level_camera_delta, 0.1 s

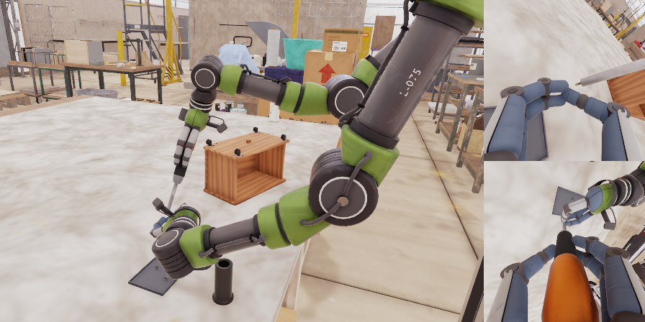R -142 327 850, -27 87 -41, 3 -42 -91, 18, tips 0 -18 144, 12 19 146, -12 16 146. L -178 474 789, -48 43 77, 59 -49 64, 0, tips 0 5 129, 12 -3 130, -12 -4 131. Base. Camera 565, 1 35 94, 100 -4 0

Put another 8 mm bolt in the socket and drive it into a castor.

R505483509500500500485t500520491i500481492m500484493 L500500500t500499500i500500500m500501499 B500500500
